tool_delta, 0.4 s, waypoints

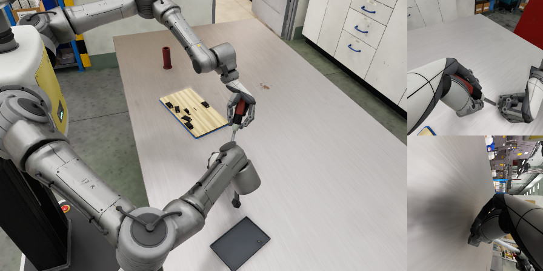R 79 783 701, 35 67 66, -89 0 47, 0, tips 19 45 122, 20 56 123, 7 48 70, -11 45 62. L 114 661 786, -26 81 -53, -96 -27 7, 20, tips 15 -30 134, 26 -66 134, 7 -66 135, -11 -47 60. Base. Camera 794, 0 67 74, 100 0 0

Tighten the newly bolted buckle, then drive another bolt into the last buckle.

R500500500500500500501t498504499i500497498m500500500r500500500 L500500513500500500485t491469488i497514495m499513494r500500500
